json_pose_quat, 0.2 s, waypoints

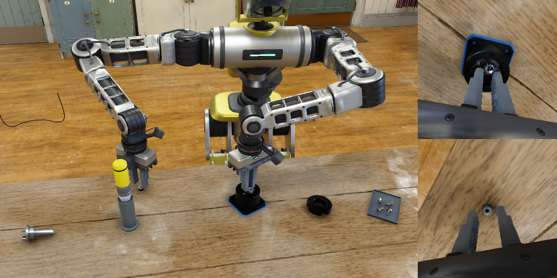R 308 -370 792, 0 0 -100, 56 83 0, 27. L 376 -59 829, 1 1 -100, 54 -84 0, 13. Base. Camera 1177 -194 1535, -82 3 -57, 3 100 0
{"right": {"position": [0.308, -0.370, 0.792], "rotation": [0.001, 0.294, 0.956, 0.001], "gripper": 0.027}, "left": {"position": [0.376, -0.059, 0.829], "rotation": [0.003, -0.960, -0.281, -0.008], "gripper": 0.013}, "base": [0.000, 0.000, 0.000]}

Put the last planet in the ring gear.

{"right": {"position": [0.308, -0.370, 0.779]}, "left": {"position": [0.376, -0.058, 0.820], "gripper": 0.009}}
